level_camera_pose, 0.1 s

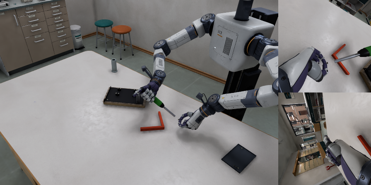R 44 619 837, 7 -47 -88, -68 63 -39, 0, tips 54 100 78, 22 34 62, 5 29 63, -11 30 68, -28 41 74. L 218 802 840, -59 56 58, 37 -45 81, 0, tips 19 -40 106, 20 -52 108, 6 -45 62, -10 -43 56, -22 -42 51. Base. Camera 856, 0 59 81, 100 0 0
R511655459507453412432563461000t500500500i500500500m500500500r500500500l500500500 L554700460441556558537455581000t500500500i500500500m500500500r500500500l500500500 B500500500

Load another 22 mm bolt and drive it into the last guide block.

R511655459507453412433563461000i500501499m500503496r500502496l500500498 L554700460442557558538455581000t500495498i500503498
